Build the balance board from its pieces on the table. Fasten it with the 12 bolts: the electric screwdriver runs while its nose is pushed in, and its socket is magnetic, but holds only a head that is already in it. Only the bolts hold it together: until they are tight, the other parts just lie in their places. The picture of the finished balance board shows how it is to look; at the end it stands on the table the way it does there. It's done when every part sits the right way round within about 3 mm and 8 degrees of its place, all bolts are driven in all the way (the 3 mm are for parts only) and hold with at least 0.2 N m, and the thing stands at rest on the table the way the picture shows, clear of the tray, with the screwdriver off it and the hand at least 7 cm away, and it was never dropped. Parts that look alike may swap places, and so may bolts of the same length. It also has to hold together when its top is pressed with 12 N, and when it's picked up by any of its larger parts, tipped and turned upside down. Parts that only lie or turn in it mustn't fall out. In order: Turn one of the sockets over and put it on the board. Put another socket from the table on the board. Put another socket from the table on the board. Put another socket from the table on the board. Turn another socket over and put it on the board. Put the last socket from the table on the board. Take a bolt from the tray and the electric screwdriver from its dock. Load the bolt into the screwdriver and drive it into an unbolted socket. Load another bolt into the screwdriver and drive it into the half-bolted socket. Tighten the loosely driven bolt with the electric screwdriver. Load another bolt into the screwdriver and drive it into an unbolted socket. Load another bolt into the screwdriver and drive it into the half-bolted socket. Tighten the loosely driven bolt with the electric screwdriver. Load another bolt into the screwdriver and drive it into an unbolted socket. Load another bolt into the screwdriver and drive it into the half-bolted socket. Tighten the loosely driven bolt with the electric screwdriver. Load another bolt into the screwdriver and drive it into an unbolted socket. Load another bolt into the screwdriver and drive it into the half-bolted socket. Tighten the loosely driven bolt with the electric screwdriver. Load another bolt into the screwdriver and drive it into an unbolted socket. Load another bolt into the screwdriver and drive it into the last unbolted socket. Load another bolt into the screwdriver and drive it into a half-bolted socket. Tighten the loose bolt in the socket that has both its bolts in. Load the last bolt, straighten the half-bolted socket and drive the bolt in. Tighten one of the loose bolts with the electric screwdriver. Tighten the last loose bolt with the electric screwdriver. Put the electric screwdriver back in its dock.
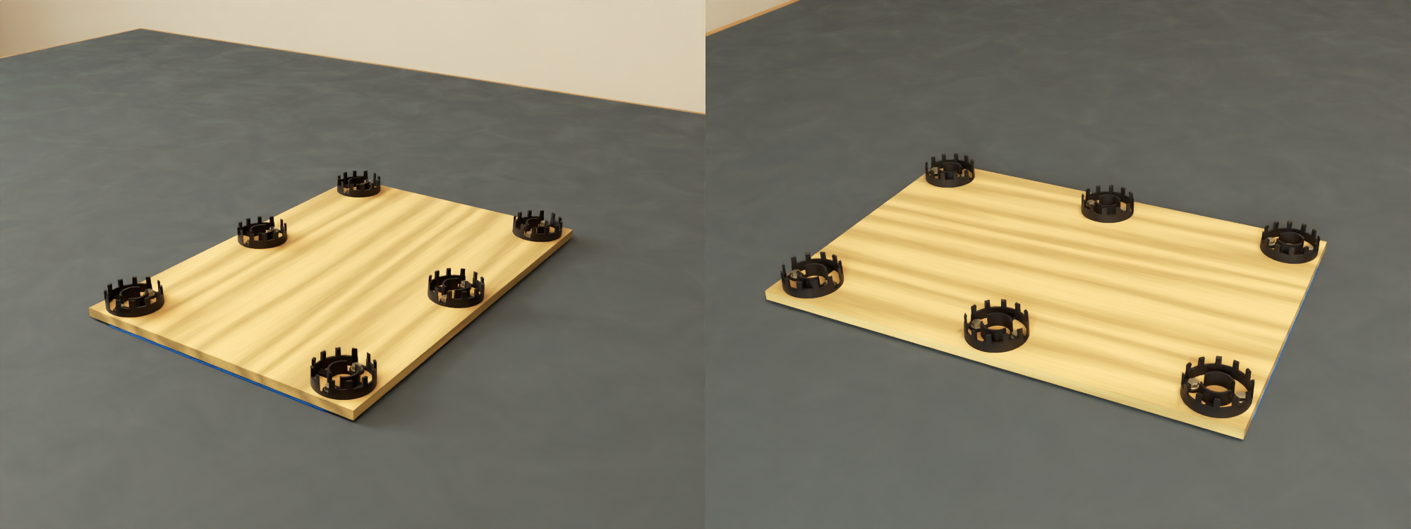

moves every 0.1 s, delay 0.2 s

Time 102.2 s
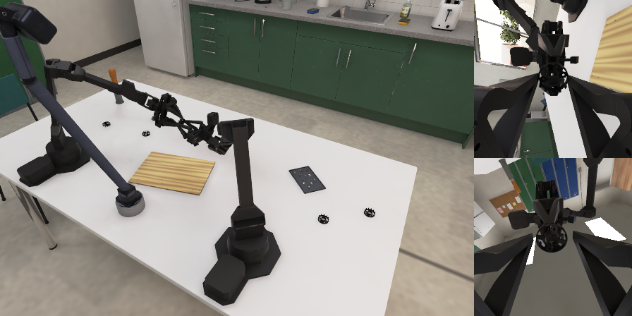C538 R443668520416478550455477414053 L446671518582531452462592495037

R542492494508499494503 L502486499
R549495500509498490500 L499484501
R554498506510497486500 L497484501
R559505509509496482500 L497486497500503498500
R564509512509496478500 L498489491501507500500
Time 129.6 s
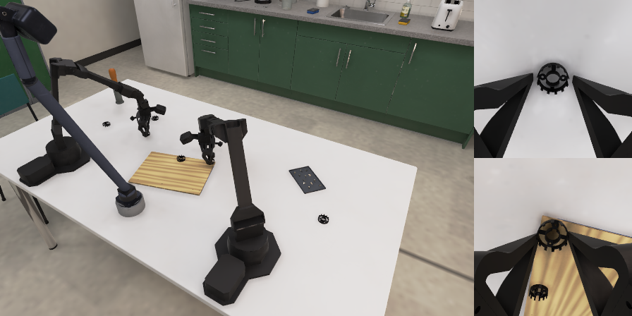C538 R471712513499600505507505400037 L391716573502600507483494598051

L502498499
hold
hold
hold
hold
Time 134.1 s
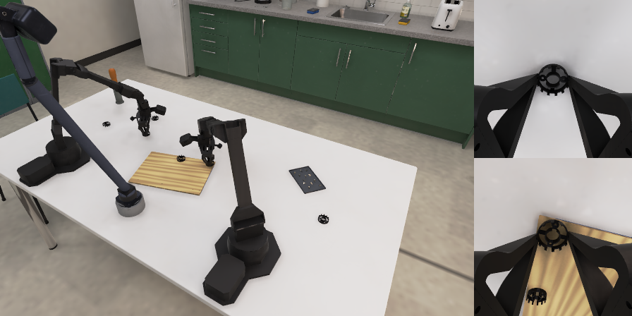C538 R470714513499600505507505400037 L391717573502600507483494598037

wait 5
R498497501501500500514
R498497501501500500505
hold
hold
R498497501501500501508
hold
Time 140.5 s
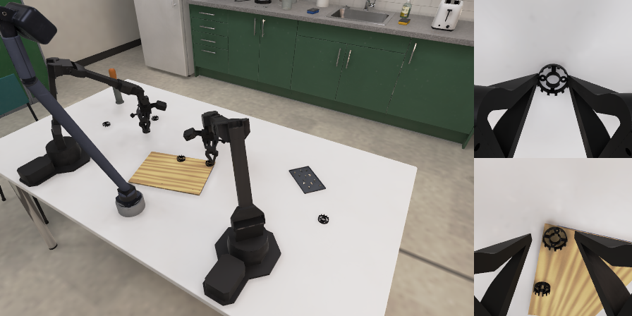C538 R479707514499600506503506400056 L394709569502600507469494595037

R571480503503511500500 L526477473500477493500
R573481499504512500500 L526477472500477493500
R573482494504512500500 L526477472500477493500
R572482490504511500500 L525477470500477493500
R571483485503511499500 L524476468500477492500
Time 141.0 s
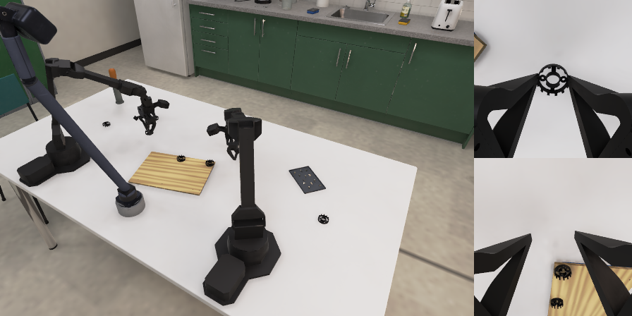C538 R502704514501600506490506401056 L400706560503600506443496582037

R570484481503511499500 L522477467499477492500
R569485477503512499500 L522477466499477493500
R569485473503512499500 L521477466498476493500
R568486468503512499500 L521478466498476493500
R564487464503512499500 L519480465498477493500
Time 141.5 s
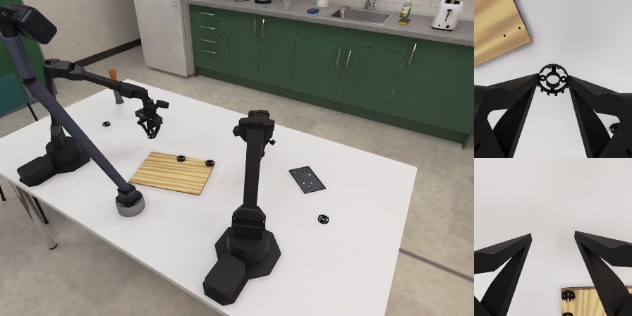C538 R529703506502600505475506403056 L407703547504600506419500558037

R561487460503513499500 L516484466498479494500
R558486459503513499500 L513490468498482496500
R555486457503513498500 L510497473499485497500
R551487455502513498500 L506502480499489498500
R547488451502513498500 L504506487
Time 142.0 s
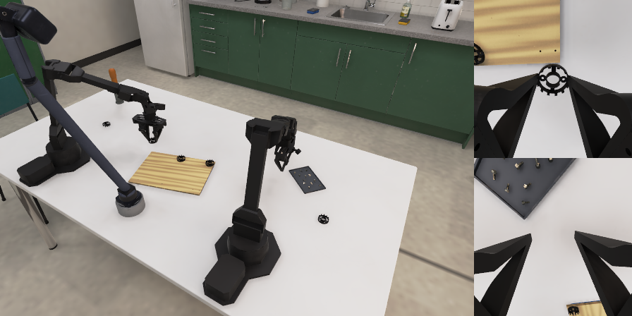C538 R556702489504600504458505410056 L411701533506600505404504529037

R545489446502513498500 L503506494500497498500
R543489442502513498500 L501505497
R541489440502514498500 L501502498500499499500
R536490438502514498500
R529491437501514498500
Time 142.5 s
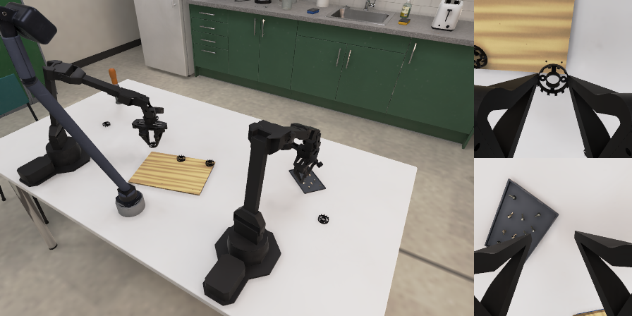C538 R573701467505600503442505418056 L411704530506600505403505523037

R523492436501514498500
R519494438501513498500
R515499444501512498500
R511507454501510499500
R507512467500507499500
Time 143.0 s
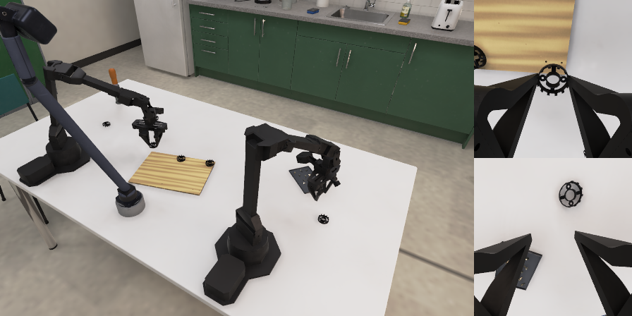C538 R582701443505600501428504430056 L411704530506600504403505523037

R504515479501505499500
R502514488
R501513494
R501509497500500500500
R501504499500500500500
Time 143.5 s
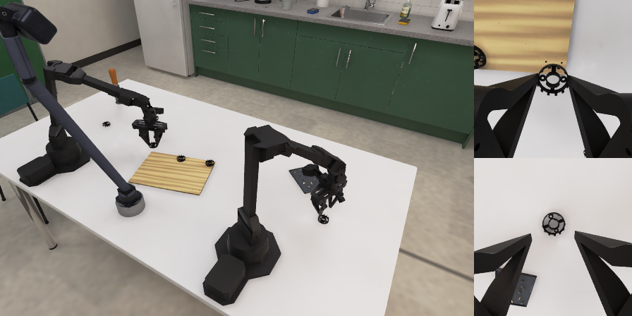C538 R583706434505600501424505436056 L411704530506600504403505523037

R501501499
hold
hold
hold
hold
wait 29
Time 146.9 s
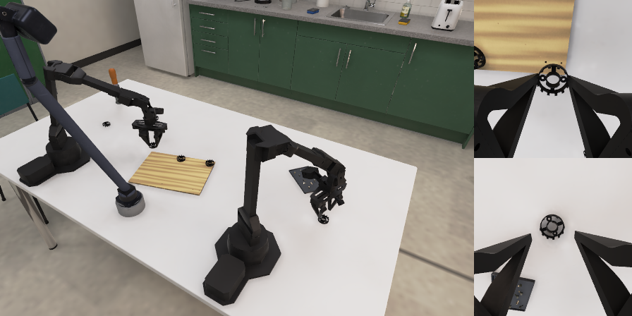C538 R583708433504600501424504436056 L411705530506600504403505523037

hold
hold
hold
hold
hold
hold
hold
hold
hold
L502497499
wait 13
R502499500 L502498499
R502502499500500499503 L501501499
R501506499 L501506498
R501510499500500499493 L501510498
R501513499 L501513497
R503515499501500499493 L501514496500501499500
R503514499 L500513495
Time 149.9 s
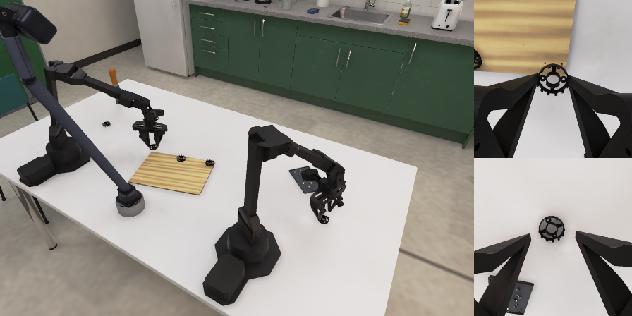C538 R583710433505600500424504435053 L411707530506600504403505523037

R503511499 L500511495
R502507499 L500508495
R502504500 L501504495
L501501496
hold
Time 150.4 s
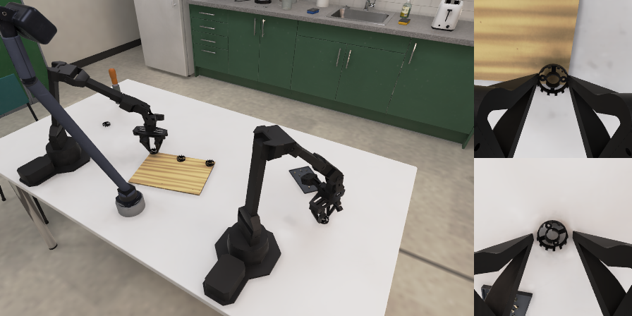C538 R583715433505600501424504435051 L411712529506600504403505524037

hold
R502499500500500500469
hold
hold
hold
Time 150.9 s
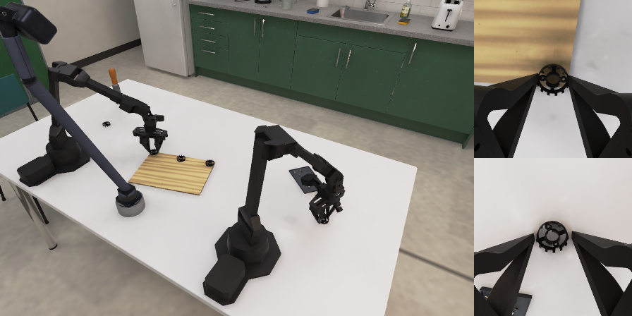C538 R583716433505600501424504435044 L411713528506600504403505524037

R502497500501500499490
R502497500501500499490
R502497500501500499490
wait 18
L502499498
L502500497
L502501495
L502501495
L501501496
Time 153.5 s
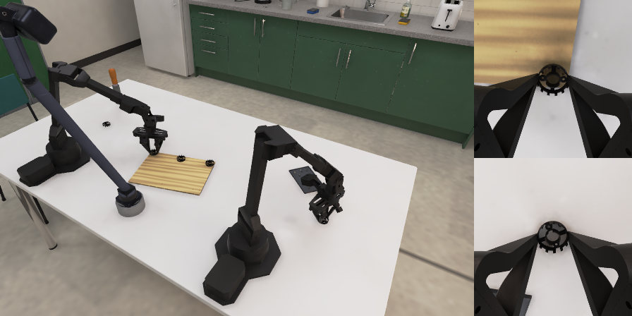C538 R583716433504600501424504435037 L411713528506600504403505524037

L501501497
hold
L500500498
L501500498
hold
